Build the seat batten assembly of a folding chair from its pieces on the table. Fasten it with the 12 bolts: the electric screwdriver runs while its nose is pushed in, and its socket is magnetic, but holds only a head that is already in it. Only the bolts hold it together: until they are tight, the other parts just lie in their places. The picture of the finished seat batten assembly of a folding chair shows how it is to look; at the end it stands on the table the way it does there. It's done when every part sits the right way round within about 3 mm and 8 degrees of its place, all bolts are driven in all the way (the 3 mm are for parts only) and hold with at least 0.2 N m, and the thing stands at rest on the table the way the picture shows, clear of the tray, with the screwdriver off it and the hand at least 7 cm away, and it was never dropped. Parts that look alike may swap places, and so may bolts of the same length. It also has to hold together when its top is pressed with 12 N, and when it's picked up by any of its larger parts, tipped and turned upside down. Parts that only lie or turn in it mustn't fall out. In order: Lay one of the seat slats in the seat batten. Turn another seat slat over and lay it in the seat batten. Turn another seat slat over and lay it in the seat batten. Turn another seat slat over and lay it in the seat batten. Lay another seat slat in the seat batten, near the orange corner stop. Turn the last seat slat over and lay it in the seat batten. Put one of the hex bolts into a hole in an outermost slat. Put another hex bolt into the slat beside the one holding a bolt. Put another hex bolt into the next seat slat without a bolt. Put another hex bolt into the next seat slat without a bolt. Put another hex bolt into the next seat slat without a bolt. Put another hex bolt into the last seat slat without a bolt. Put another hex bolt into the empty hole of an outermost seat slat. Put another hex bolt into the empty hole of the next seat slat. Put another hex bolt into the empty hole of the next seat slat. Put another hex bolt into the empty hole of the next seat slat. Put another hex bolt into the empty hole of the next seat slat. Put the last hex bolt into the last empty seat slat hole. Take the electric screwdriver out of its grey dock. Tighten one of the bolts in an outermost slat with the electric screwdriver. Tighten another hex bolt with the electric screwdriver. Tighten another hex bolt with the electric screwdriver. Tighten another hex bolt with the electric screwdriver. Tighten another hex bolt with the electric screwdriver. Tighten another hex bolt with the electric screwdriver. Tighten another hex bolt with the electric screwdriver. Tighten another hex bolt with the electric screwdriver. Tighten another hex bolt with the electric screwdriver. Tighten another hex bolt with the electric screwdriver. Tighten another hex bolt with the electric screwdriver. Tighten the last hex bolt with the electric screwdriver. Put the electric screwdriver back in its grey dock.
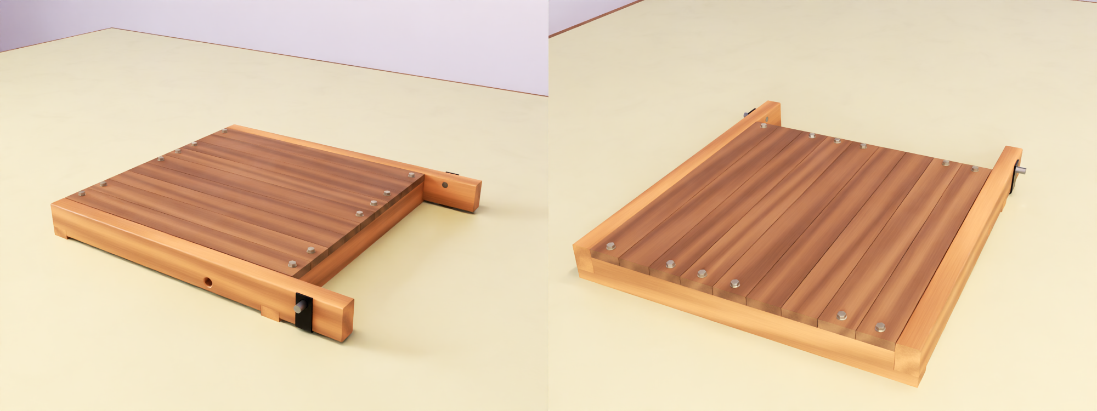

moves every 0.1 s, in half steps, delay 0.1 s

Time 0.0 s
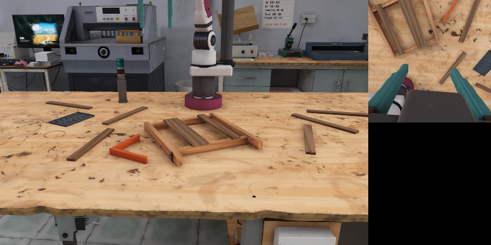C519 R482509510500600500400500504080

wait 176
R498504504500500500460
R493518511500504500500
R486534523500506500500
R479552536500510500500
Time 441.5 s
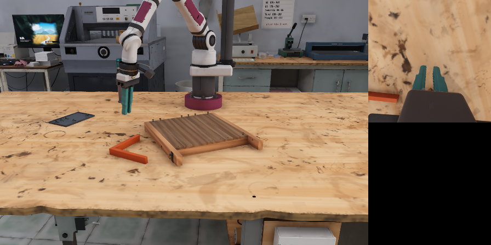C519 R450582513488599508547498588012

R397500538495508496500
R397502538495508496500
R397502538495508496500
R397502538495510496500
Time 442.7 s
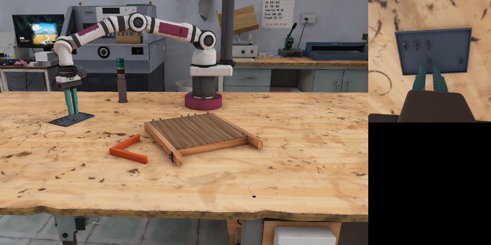C519 R397590533502600500560499580012

hold
hold
hold
hold
hold
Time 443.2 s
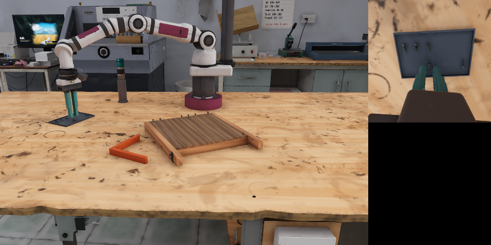C519 R397592533501600500560500580012

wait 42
R500500500500498500500
R500504500500494500500
R500512500500488500500
R498516501500482500500
R498518501500482500500
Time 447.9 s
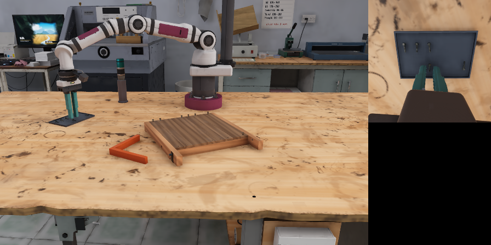C519 R397593533501600500555500583012

R500516500500488500500
R500512500
R500508500
R500504500500500500497
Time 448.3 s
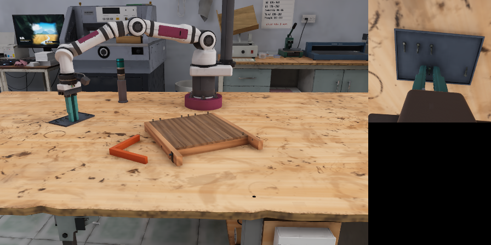C519 R397596533501600500549500587012

R500502500500500500497
hold
R500502500500500500497
hold
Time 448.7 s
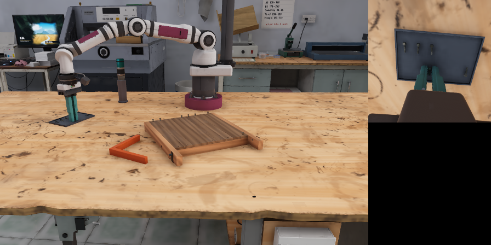C519 R397596533501600500549500587006

hold
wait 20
R500494500
R500476500
R511456496
